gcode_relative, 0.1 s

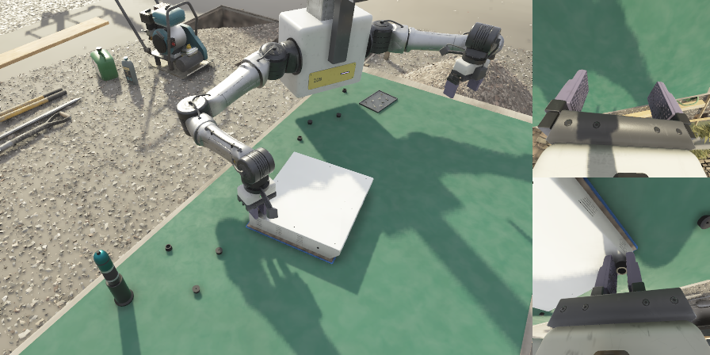R 518 -507 74, 0 0 -100, 17 -98 0, 18. L 449 263 232, 0 0 -100, 0 100 0, 94. Base. Camera 1149 -766 878, -65 29 -70, 42 91 -1

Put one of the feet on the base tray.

T1 G91 G1 X0.0 Y0.0 Z0.0 A0.0 B0.0 C0.0 S30.1
